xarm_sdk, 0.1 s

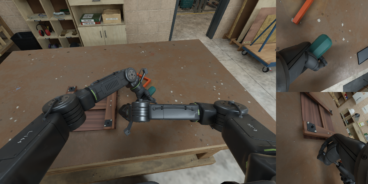R 442 6 41, 9 -12 -99, 73 68 -1, 0, tips 17 35 90, 17 45 91, 5 38 53, -9 36 47, -18 35 43. L 503 -142 69, -66 -67 -33, -46 2 89, 0, tips 12 -37 97, 18 -23 94, 6 -33 65, -8 -32 64, -19 -31 62. Base. Camera 132 -10 594, 65 -8 -76, -12 -99 0
right.set_servo_cartesian([441.5, 6.4, 40.5, -179.2, 8.7, 133.2])
right.set_gripper_position(0)
right.move_thumb(16.7, 34.8, 90.1)
right.move_index(16.8, 44.6, 91.0)
right.move_middle(5.4, 37.9, 52.9)
right.move_ring(-8.6, 36.1, 47.1)
right.move_little(-18.1, 35.2, 42.6)
left.set_servo_cartesian([502.5, -142.3, 69.1, 110.3, -18.6, -51.3])
left.set_gripper_position(0)
left.move_thumb(11.6, -37.5, 96.6)
left.move_index(18.0, -22.6, 94.3)
left.move_middle(5.6, -33.3, 64.6)
left.move_ring(-8.3, -32.0, 63.7)
left.move_little(-19.0, -31.2, 62.5)
base.move(0.0, 0.0, 0.0)

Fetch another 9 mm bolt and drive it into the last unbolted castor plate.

right.set_servo_cartesian([443.3, 3.8, 40.9, -179.2, 8.7, 133.0])
right.move_thumb(16.2, 45.2, 84.0)
right.move_index(17.8, 33.9, 83.7)
right.move_middle(5.4, 38.0, 52.9)
right.move_ring(-8.7, 36.4, 47.4)
right.move_little(-17.7, 35.1, 42.6)
left.set_servo_cartesian([502.0, -140.8, 68.8, 110.6, -18.2, -50.8])
left.move_thumb(22.4, -56.0, 88.1)
left.move_index(21.0, -5.5, 78.2)
left.move_middle(5.8, -34.2, 59.0)
left.move_ring(-8.7, -33.9, 55.0)
left.move_little(-18.0, -33.2, 50.2)
base.move(0.0, -0.1, 0.0)
